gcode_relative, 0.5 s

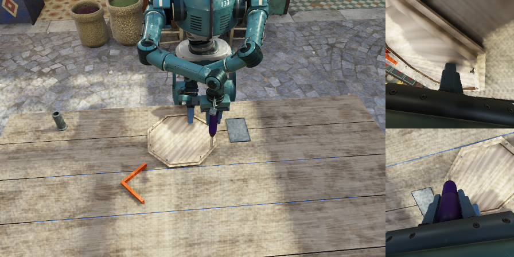R 543 -33 188, 1 0 -100, -1 -100 0, 34. L 384 -113 27, 65 -9 -76, -23 92 -31, 0. Base. Camera 1358 -194 1064, -66 6 -75, 9 100 0

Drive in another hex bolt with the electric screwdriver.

T1 G91 G1 X0.7 Y0.1 Z-7.0 A0.0 B0.0 C0.0 S0.0
